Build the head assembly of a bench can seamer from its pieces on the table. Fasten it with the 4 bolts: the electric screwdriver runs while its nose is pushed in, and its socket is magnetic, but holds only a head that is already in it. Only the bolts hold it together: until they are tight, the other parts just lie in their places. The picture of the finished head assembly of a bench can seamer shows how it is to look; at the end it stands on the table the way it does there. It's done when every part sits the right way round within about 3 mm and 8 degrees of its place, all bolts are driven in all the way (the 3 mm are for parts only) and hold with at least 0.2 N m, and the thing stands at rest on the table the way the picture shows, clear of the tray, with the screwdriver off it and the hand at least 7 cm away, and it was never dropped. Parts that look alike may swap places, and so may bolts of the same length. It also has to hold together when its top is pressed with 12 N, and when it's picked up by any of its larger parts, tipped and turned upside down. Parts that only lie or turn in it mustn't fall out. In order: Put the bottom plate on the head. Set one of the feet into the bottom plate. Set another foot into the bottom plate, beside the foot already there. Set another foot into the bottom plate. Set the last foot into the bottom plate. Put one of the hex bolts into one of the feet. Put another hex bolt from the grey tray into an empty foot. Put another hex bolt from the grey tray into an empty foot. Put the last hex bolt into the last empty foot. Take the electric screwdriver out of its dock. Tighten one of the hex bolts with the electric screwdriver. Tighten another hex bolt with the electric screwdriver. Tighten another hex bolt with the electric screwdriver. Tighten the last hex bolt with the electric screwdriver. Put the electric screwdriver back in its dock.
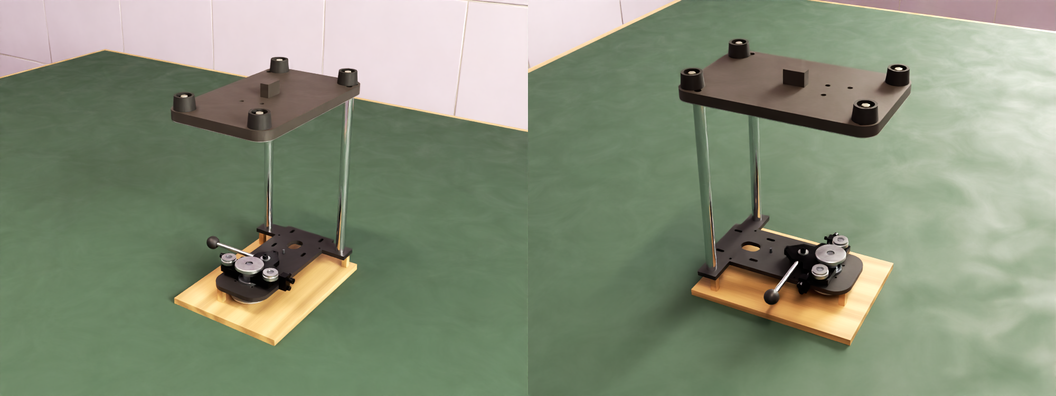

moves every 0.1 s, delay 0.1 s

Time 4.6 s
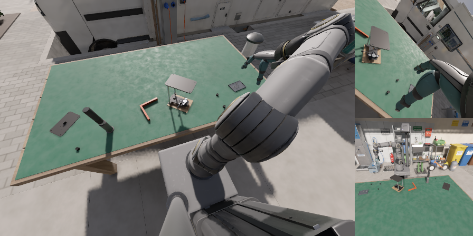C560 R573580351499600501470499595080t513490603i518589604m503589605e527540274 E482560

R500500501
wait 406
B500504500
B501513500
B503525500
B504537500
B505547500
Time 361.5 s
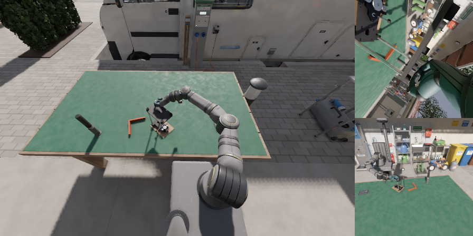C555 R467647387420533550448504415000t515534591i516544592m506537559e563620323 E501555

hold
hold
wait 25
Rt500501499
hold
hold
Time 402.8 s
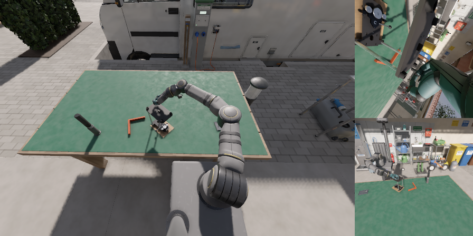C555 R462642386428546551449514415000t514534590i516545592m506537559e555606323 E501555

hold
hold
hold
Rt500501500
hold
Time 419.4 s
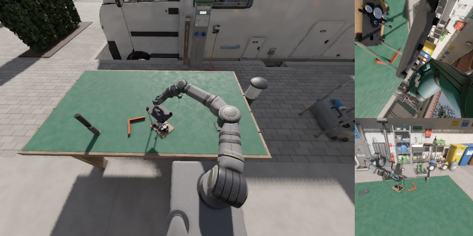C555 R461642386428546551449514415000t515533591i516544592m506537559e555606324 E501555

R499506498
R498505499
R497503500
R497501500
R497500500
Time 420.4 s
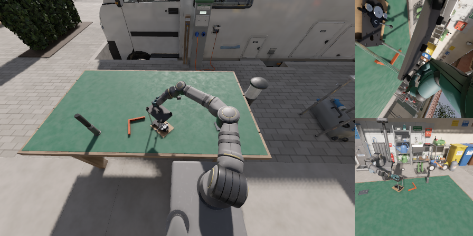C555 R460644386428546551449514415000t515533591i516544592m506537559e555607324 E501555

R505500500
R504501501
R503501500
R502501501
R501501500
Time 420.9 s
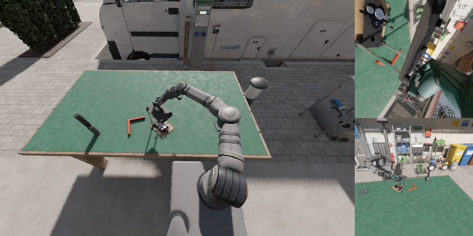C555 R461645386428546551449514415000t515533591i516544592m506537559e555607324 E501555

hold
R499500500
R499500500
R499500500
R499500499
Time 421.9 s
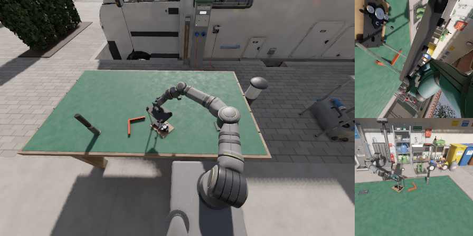C555 R461645386428546551449514415000t515534591i516544592m506537559e555608324 E501555

R503500500500500505500
R504500500499500507500
R504500500499500508500
R504500501500500508500
R503500501500500508500
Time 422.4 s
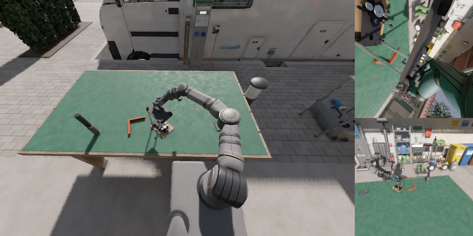C555 R461645386425542551448510415000t515534591i516544592m506537559e557611323 E501555

R503500500500500508500
R503500500499500507500
hold
R501499500500500503500
hold
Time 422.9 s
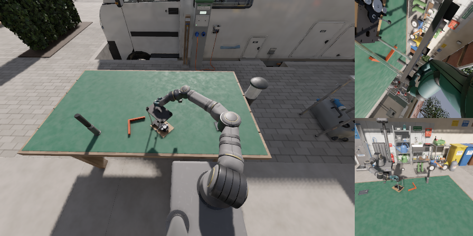C555 R462645386421535551447505415000t515534591i516544592m506537559e558615323 E501555

hold
R501500500
hold
hold
hold
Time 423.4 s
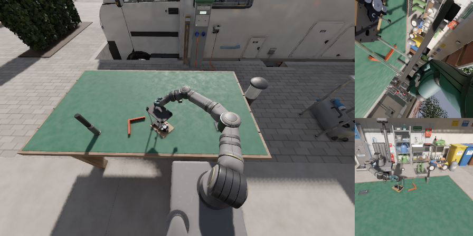C555 R462645386421533551447504415000t515534591i516544592m506537559e559616322 E501555

hold
hold
hold
hold
hold
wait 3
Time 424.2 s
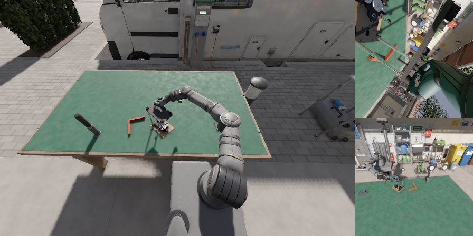C555 R462645386421533551447504415000t515534590i516544592m506537559e559616322 E501555

hold
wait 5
R500499500
hold
hold
R501500500
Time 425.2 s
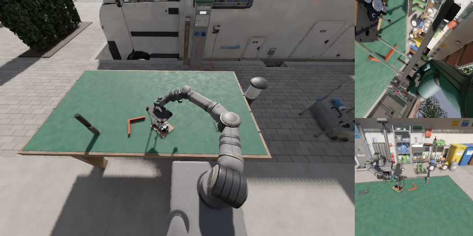C555 R462645386421534551447504415000t515534590i516544592m506537559e559616322 E501555

hold
hold
hold
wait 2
Ri500499500
hold
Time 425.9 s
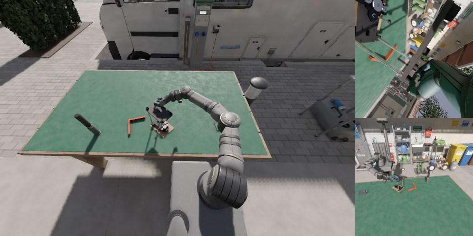C555 R462645386421533551447504415000t515534590i516544592m506537559e559616322 E501555

hold
hold
hold
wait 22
Ri500499499
hold
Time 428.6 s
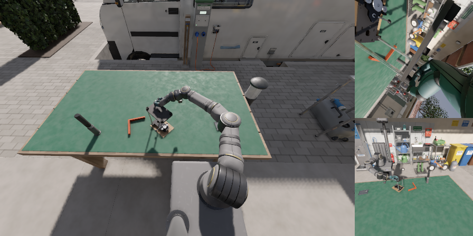C555 R462645386421534551447504415000t515534591i516544592m506537559e559616322 E501555

hold
hold
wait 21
Rt500501500
Rt500501500i500499500
Rt500499500i500501500
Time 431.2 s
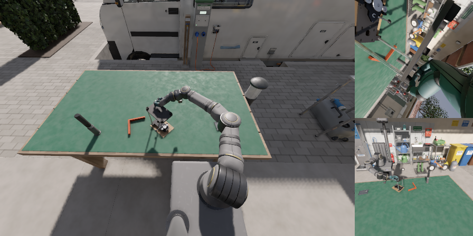C555 R462645386421533551447504415000t515534590i516544592m506537559e559616322 E501555

Rt500498500i500502500
Rt500497500i500503500
Rt500496500i499504500
Ri499504500
Ri499504500
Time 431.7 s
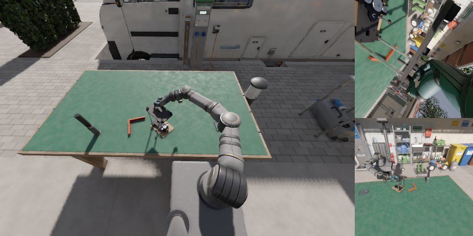C555 R462645386421533551447504415000t515531591i516546592m506537559e559616322 E501555

hold
hold
Rm500500501
Rm500500502
hold
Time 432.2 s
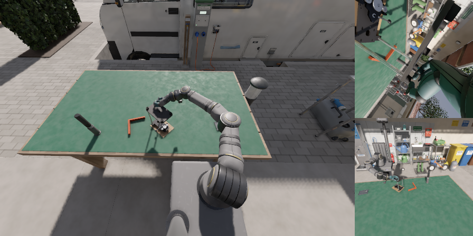C555 R462645386421533551447504415001t515530591i515550592m506537559e559616322 E501555

Rm499500502
hold
Rm500500502
R501499499m500500501
R502498499i500499500
R503497498
R505495497
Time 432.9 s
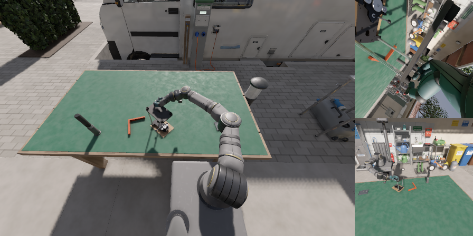C555 R462645386421533551447504415001t515529591i515550592m505536562e559616322 E501555

R507493496
R509491495
R508490496
R507490496
hold
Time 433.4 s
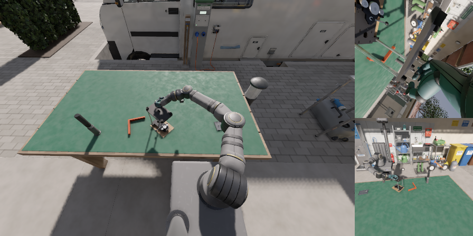C555 R465642384421533551447504415001t515529591i515550592m505536562e562614321 E501555

hold
hold
R501498500
hold
hold
hold
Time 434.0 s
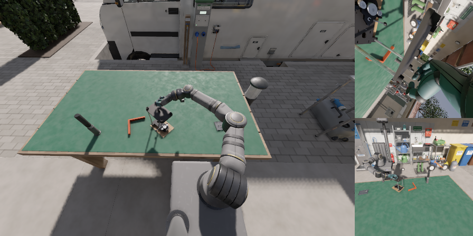C555 R466641384421533551447504415001t515529591i515550592m505536562e563613321 E501555

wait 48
Rt500495500i500504500
R500500500499502499500t500490500i499510500
R500500500497504497500t499490501
R499499499495507494500
R499499499492510491500t499497500
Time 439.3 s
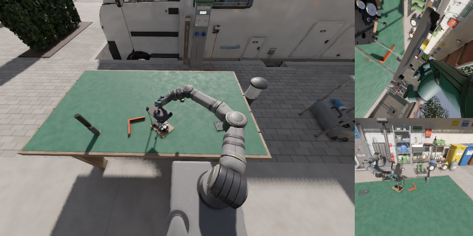C555 R466641384423536552445504416014t514521591i514558592m505536562e563613321 E501555

R498499499490513489500t500499499
R497498500488515487500
R496498500487516487500
R496498500486516487500
R497498500486517488500
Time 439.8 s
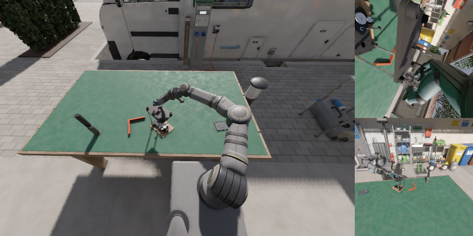C555 R465642384439554558432502427016t514519590i514560592m505536562e563602321 E501555

R497498500485517488500
R497498500485517489500
R497498500484516490500
R497498501485514491500
R498498501487512492500
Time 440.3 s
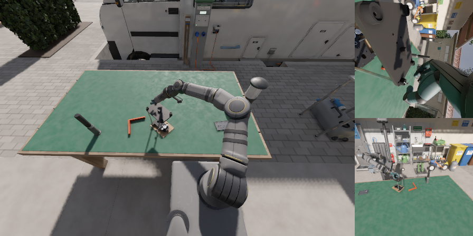C555 R464642384462574556417500444016t514519590i514560592m505536562e557589320 E501555

R499498501490509494500
R499499500494507496500
R500499500
hold
R501499500
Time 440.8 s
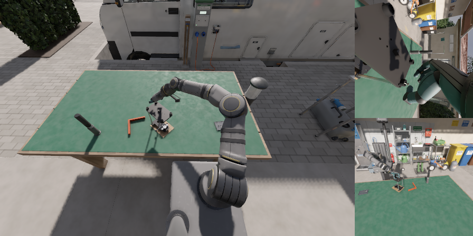C555 R464642384473582551412500453016t514519590i514560592m505536562e551584319 E501555

hold
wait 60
R500501500
R500502501
R498505502499500500500
R497508504
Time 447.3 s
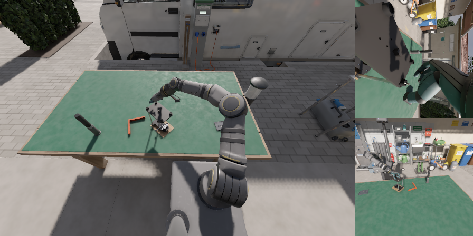C555 R464642384473582551412500453016t514519590i514560592m505536562e550584319 E501555

R496512505
R495514505
R496513505
R497510505t500501500i500498500
R498507504t500505500i500495500
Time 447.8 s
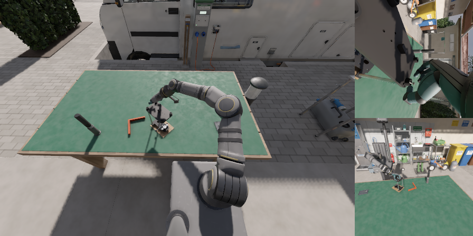C555 R462647386473582550412499453016t514519590i514560592m505536562e548587321 E501555

R500505503
Ri501495500
Ri501495500
R500500500i501495500
Rt500502500i500495500
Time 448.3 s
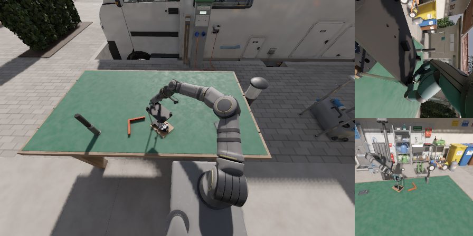C555 R462649387473582550412500453008t514524590i515553592m505536562e547589322 E501555

R500500500t500498500i500495500
Rt500500499i500498499
Rt501501499m500500498
Rt501504499i501498498m500500497
hold
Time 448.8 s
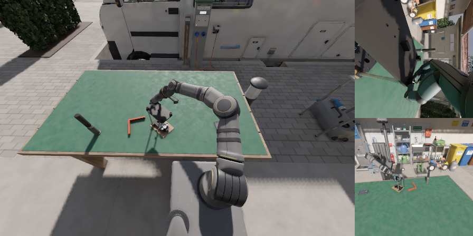C555 R462649387473582550412500453007t514524590i515550592m505537561e547589322 E501555

Rm500500497
hold
hold
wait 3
Ri500497499
hold
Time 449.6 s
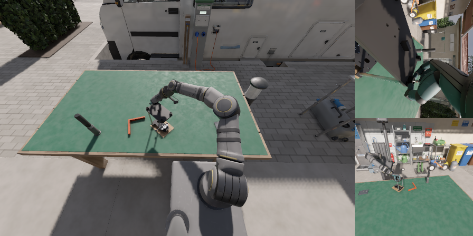C555 R462649387473582550412500453006t515525590i516550592m505537558e547589322 E501555

hold
hold
hold
hold
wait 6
Rt500501499
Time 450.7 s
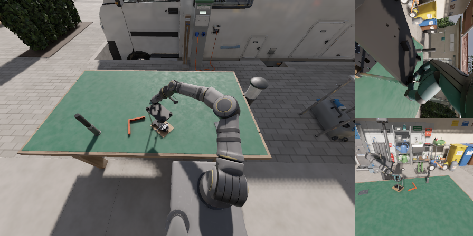C555 R462649387473582550412500453006t515525590i515550592m505537558e547589322 E501555

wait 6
Rt499501500
hold
hold
hold
hold
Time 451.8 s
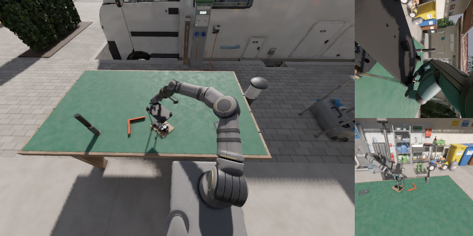C555 R462649387473582550412500453006t514525590i515550592m505537558e547589322 E501555

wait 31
Rt501502499
hold
hold
hold
hold
R501500501
R502500502
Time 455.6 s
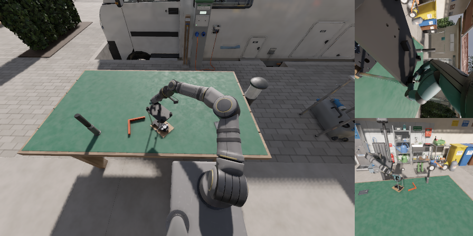C555 R462649387473582550412500453006t514525590i515550592m505537558e547589322 E501555

hold
R502499502
R502499502
hold
R500500501
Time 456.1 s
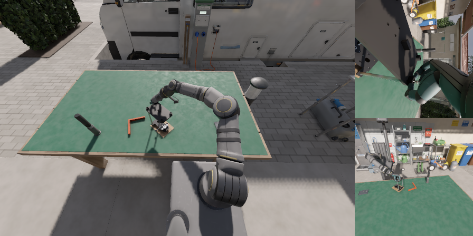C555 R462649388473582550412500453006t514525590i515550592m505537558e547589322 E501555

R500500499i500497499
hold
R500500498t500502500
R501500498
hold
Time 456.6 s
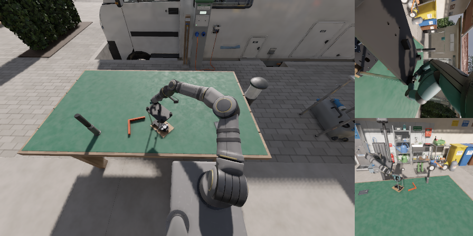C555 R462649388473582550412500453004t514526590i515548591m505537558e547589322 E501555

R502500499i500498499
R502500500t501503499
R502500501
Ri500497499
hold
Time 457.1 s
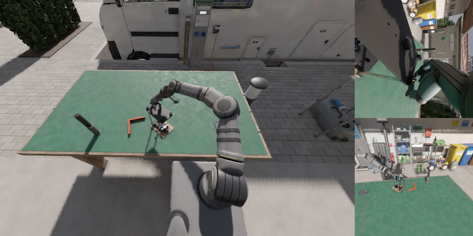C555 R462649387473582550412500453003t514526591i515548591m505537558e547589322 E501555

R501500500
hold
hold
hold
hold
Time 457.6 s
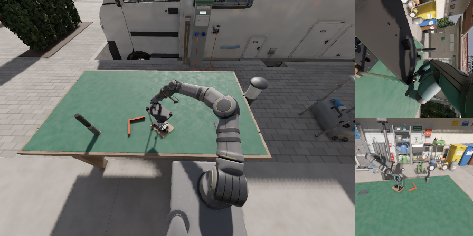C555 R462649388473582550412500453003t514527590i515548592m505537558e547589322 E501555

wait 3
Rt502502499
hold
hold
Rt501502499
hold
hold
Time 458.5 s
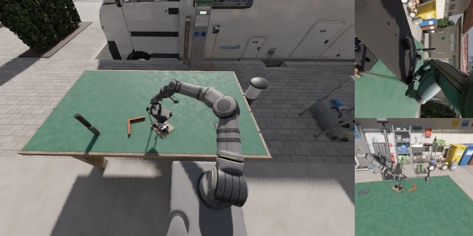C555 R462649388473582550412500453003t514526590i515548592m505537558e547589322 E501555

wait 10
Rt500501500i500499500
Rt500499500i500501500
hold
Rt500497500i500502500
Rt500497500i500503500
Rt500494500i499507500m500500501
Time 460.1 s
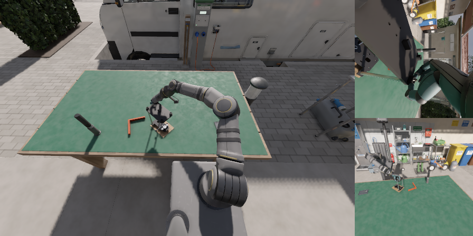C555 R462649388473582550412500453005t514525590i515549591m505537558e547589322 E501555

Rt499493500i498513500m500500502
R500499500t500496500i498513499m500500503
Ri499507500m500500503
Ri500501500m500500503
Ri500498500
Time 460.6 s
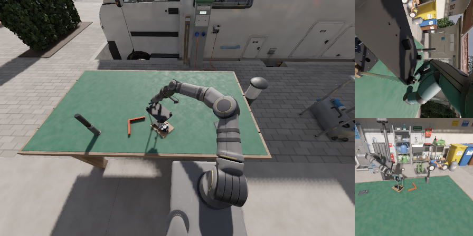C555 R462649388473582550412500453017t514519590i514562591m505536561e547589322 E501555

Ri500498500
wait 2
R501498499
R502495498
R503491496
R504487494
R504486492500499501500
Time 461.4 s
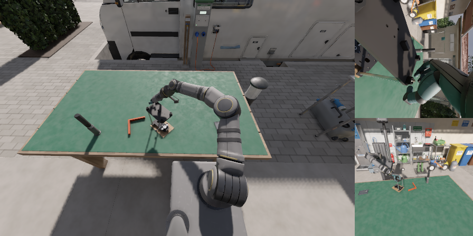C555 R462648387473582550412500453017t514519590i514560591m505536562e547588322 E501555

R505485492
R504487493
R504489495
R502493497500500500500
hold
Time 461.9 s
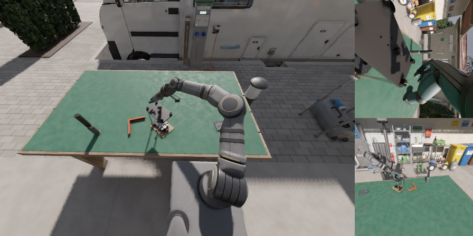C555 R464643384472582550412499452017t514519590i514560591m505536562e550585320 E501555

R501498499
hold
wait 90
R501497500
R502495500
R505491499499502499500
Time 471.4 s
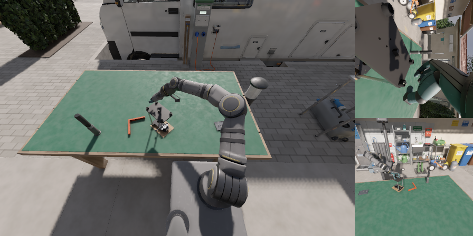C555 R464642384472582550412499452017t514519590i514560591m505536562e550584319 E501555

R510487498497505498500t500502500i500498500
R517485497494509497500t501508500i501492500
R524485496491512496500t501507500i501495500
R531488495488515495500t500503499i500497499m500500499
R536492495486517494500t500507497i501493497m500500497
